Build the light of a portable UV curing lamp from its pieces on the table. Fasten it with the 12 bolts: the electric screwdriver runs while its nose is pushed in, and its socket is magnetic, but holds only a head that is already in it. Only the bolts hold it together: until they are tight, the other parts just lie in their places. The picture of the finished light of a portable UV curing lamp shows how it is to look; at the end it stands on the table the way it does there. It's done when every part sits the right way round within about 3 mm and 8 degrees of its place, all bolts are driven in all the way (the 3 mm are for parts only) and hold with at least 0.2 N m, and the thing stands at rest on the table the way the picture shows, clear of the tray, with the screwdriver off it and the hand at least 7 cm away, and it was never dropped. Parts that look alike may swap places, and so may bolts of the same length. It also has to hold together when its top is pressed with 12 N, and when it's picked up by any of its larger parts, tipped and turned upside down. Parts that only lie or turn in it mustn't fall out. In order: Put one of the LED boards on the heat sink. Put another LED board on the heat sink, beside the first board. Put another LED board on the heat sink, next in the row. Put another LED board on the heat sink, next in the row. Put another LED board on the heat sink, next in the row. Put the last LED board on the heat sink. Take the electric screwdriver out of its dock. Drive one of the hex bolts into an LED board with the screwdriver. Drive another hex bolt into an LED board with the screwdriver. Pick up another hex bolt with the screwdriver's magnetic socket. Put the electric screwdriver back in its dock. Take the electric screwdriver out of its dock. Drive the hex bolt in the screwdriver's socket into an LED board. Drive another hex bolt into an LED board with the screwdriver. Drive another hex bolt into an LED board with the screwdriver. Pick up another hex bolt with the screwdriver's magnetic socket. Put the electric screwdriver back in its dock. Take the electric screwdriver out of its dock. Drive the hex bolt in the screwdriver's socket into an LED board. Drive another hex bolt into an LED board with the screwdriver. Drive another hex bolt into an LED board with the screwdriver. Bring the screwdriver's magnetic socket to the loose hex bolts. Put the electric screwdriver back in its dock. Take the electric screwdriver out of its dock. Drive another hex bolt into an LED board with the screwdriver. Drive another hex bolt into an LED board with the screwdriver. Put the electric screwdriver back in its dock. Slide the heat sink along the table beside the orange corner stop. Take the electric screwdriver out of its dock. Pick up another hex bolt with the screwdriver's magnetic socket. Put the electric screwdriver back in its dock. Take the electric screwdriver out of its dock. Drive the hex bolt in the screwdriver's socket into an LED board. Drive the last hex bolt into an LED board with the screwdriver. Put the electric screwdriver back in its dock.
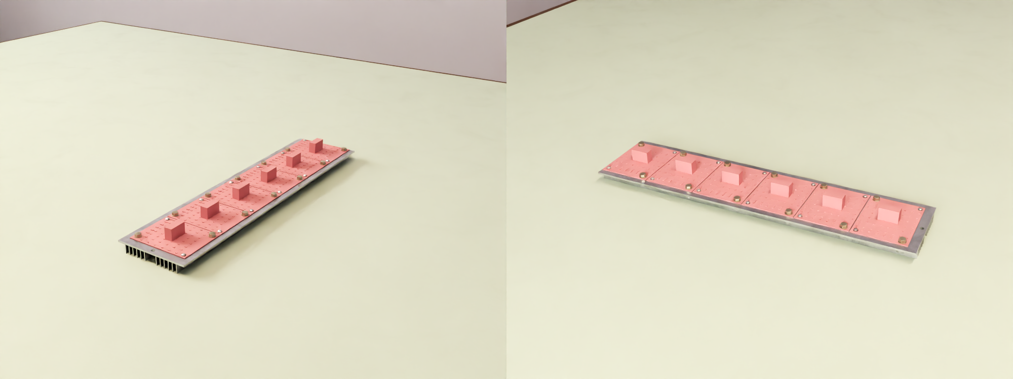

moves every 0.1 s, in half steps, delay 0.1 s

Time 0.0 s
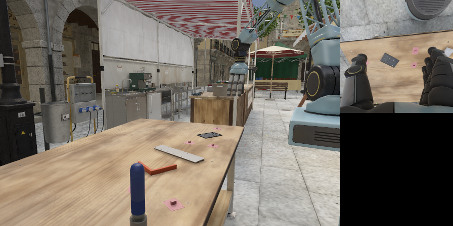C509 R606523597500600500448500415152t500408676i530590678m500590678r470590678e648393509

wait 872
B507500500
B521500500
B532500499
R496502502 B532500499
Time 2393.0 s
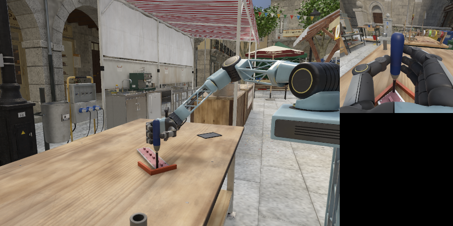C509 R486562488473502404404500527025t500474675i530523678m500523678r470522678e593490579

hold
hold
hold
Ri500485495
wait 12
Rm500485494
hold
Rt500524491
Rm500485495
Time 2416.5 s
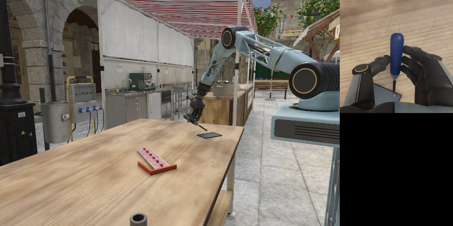C509 R542581671471593523562500579025t500474675i530522678m500522678r470522678e588449564

hold
R500498500
hold
hold
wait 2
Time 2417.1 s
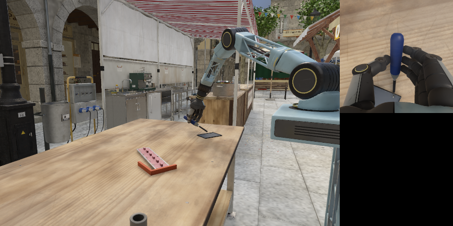C509 R542582671471593523562499579025t500474675i530522678m500522678r470522678e588450565

hold
hold
hold
hold
hold
hold
hold
hold
hold
hold
hold
hold
hold
hold
hold
hold
hold
hold
hold
hold
hold
hold
hold
hold
hold
hold
hold
hold
hold
hold
Ri500487496
hold
hold
hold
Rm500486495
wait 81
R503498499500502500500
R508498503500506500500
R517498507498514499500
R530496513498524499500
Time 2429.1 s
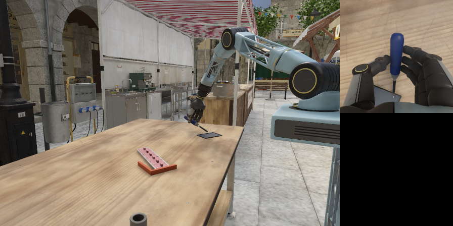C509 R543582672472593524564500576025t500474675i530522678m500522678r470522678e588450565

R542496516500532500500
R548498517500538500500
R548500515499536497500
R535502509499526497500
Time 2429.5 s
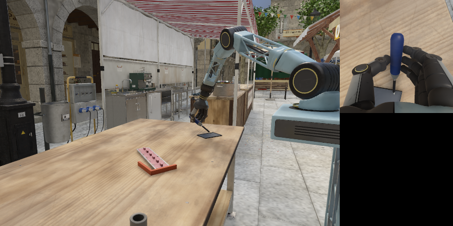C509 R553582675478593530581500558025t500474675i530522678m500522678r470522678e586450563

R523502501499516497500
R516502498
R506502494500502500500
R503502492
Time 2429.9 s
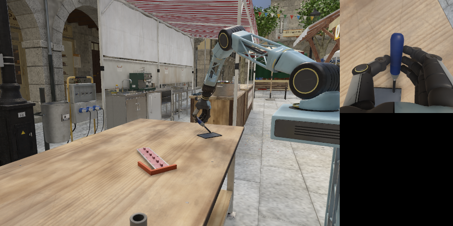C509 R557583676482593531587499550025t500474675i530522678m500522678r470522678e583450562

R503500492
R503500495
R503502495
R504500493
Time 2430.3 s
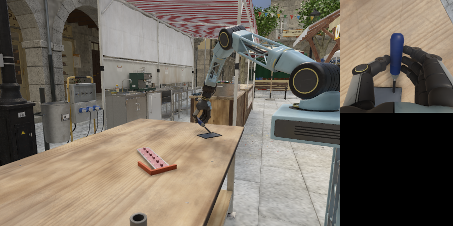C509 R558584675482593532587500550025t500474675i530523678m500522678r470522678e584449562

R504498491
R504498491
R504498491
hold
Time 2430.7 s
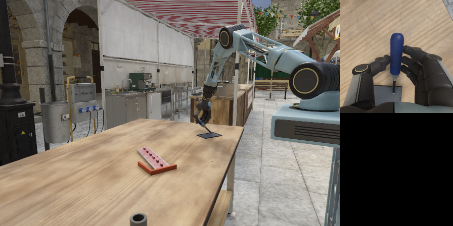C509 R559584673482593532587500550025t500474675i530523678m500522678r470522678e584448561

R502496497
R500496500
R498494503
R493488510
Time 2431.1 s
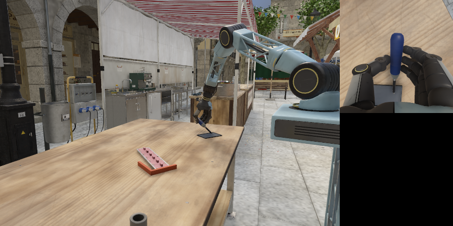C509 R559583673482593532587500550025t500474675i530523678m500522678r470522678e585447561

R492484516
R492486516
R494492513
R497494505
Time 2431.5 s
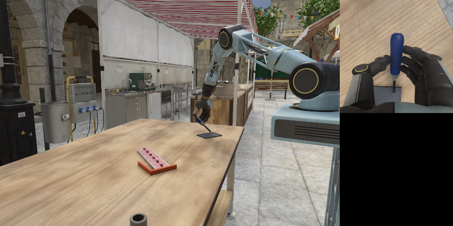C509 R557581676482593531587500550025t500474675i530523678m500522678r470522678e584449561

hold
hold
R500498500
hold
hold
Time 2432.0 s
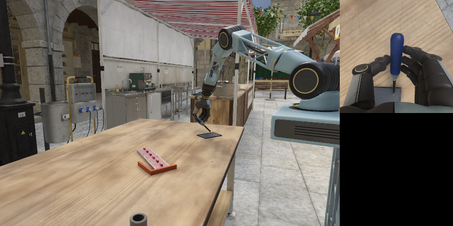C509 R557581676482593532587500550025t500474675i530523678m500522678r470522678e583449562

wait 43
Ri500486495
hold
hold
Rr500484494
hold
hold
Rm500486496
hold
hold
hold
hold
hold
hold
hold
hold
hold
hold
hold
hold
hold
hold
Rm500486495
hold
hold
hold
hold
hold
hold
hold
hold
hold
hold
hold
hold
hold
hold
hold
hold
hold
R498498496500496500500
R497496491500490500500
R495496482500482500500
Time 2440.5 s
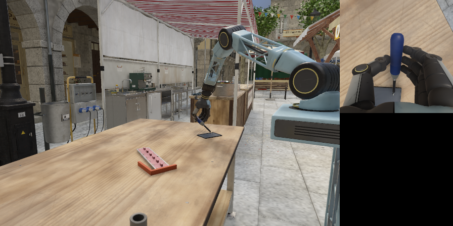C509 R556581676482593531586500552025t500474675i530522678m500522678r470522678e584449562

R496498473500478500500
R500504471500480500500
R505508477500488500500
R507508486
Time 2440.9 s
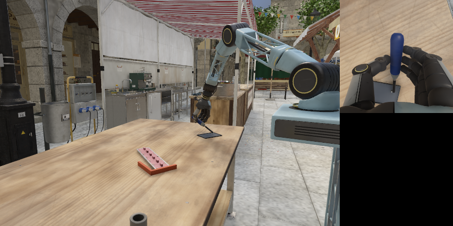C509 R556582671478593529577499563025t500474675i530522678m500522678r470522678e588446562

R502506487
R496502488
R493500488
R493498493i500487496
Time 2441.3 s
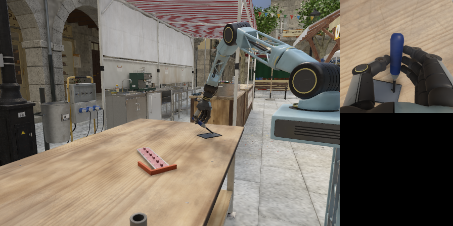C509 R556583668477593529577499564025t500474675i530522678m500522678r470522678e590444562

R492498495
R495496497
R497496501
R494492501500496500500
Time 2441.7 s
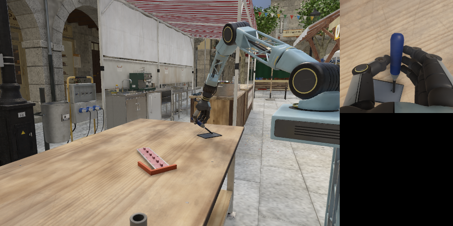C509 R555583667477593529577499564025t500474675i530523678m500522678r470522678e589444561

R485492497500490500500
R471490486500478500500
R456492469500462500500e509494501
R446494455500452500500
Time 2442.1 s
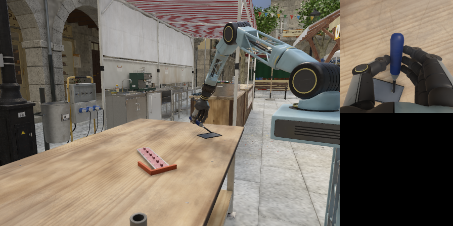C509 R550582665474593526569499573025t500474675i530523678m500522678r470522678e590444561

R442494450498448499500
R448494449497448501500
R457496445499448502500
R468496450499456502500
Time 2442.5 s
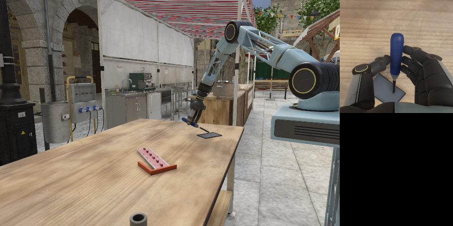C509 R538582654467593514536499593025t500474675i530523678m500522678r470522678e592443562

R481494466499472502500
R492496483500486500500
R500498493498494499500
hold
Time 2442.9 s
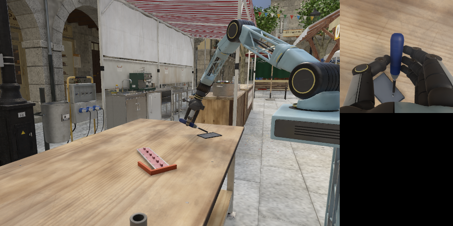C509 R534581648465593508518499598025t500474675i530523678m500522678r470522678e595442562

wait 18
Rr500485495
hold
hold
hold
hold
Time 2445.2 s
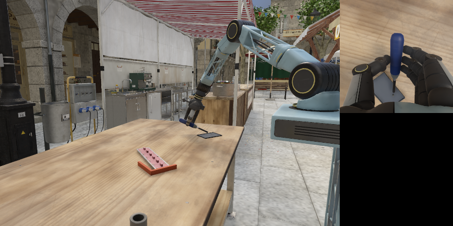C509 R534581648465593507518500598025t500474675i530523678m500522678r470522678e595442562

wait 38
Rm500485495
hold
hold
hold
hold
hold
hold
hold
hold
hold
hold
hold
hold
hold
hold
hold
hold
hold
hold
hold
hold
hold
R503498495500498500500
R508500491500496500500
R514502490500494500500
R516506487500494500500
R515510488500496500500
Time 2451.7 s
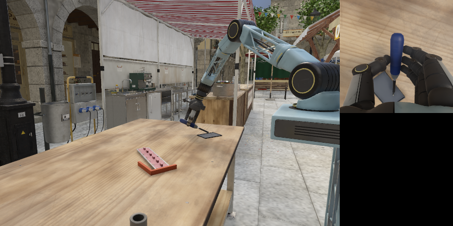C509 R536582646464593506515500599025t500474675i530523678m500522678r470522678e596441563

R512510493
R511506498
R510502499
R510498499
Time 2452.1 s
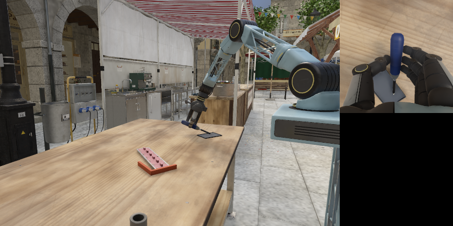C509 R539584645464593505514500599025t500474675i530523678m500522678r470522678e598441563

R513498499
R516498498
R517496497
R515496495
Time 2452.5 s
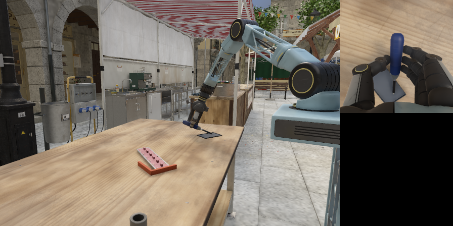C509 R541584645465593505514500599025t500474675i530523678m500522678r470522678e600440564

R515498495
R517498497
R517498497
R516498498
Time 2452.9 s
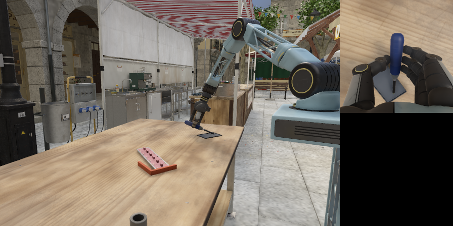C509 R545584644465593505514500599025t500474675i530523678m500522678r470522678e602439564

R517498499
R517498499
R517498499
R514498497
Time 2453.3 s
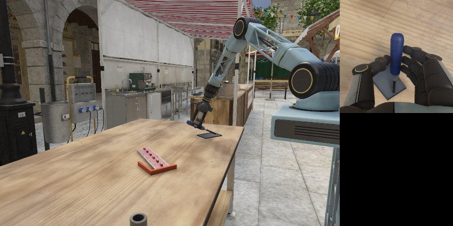C509 R548584644465593505514499599025t500474675i530523678m500522678r470522678e604438564

R513498494
R510498492
R508498491
R508498491i500486495
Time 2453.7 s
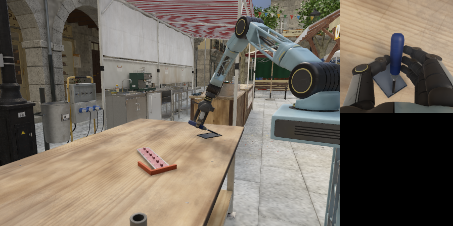C509 R551584643464593505514500599025t500474675i530523678m500522678r470522678e606437564

R507498493500502500500
R508498505500510500500
R508498520500522500500
R512498532500530500500
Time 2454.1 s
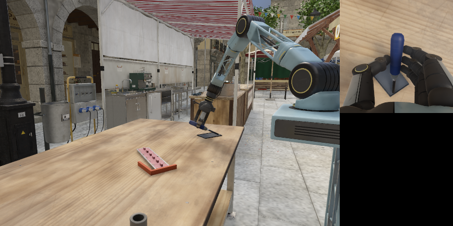C509 R552584642465593506517500598025t500474675i530523678m500522678r470522678e607436563

R516498537502536501500
R520498539502538501500
R524498537501538498500
R525498535501538498500
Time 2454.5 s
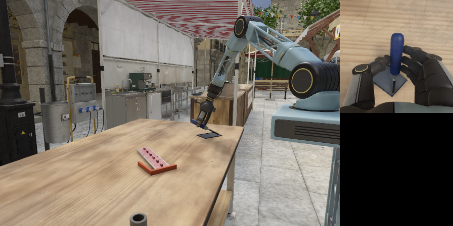C509 R556584650467593515542500591025t500474675i530523678m500522678r470522678e604437562

R525498531501536498500
R522498521500524500500
R515498510502514501500
R511498502
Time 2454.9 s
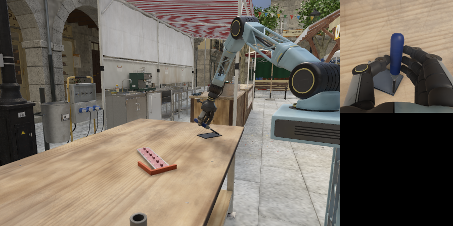C509 R561584656472593522563500578025t500474675i530523678m500522678r470522678e599438562

R507498497501502498500
R505500496
R505500496
R508500496
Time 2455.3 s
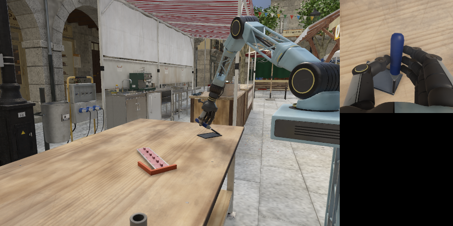C509 R562584657473593524565499576025t500474675i530523678m500522678r470522678e599437561

R506502494
R507504493
R507504493500500500500
R506502494i500485495
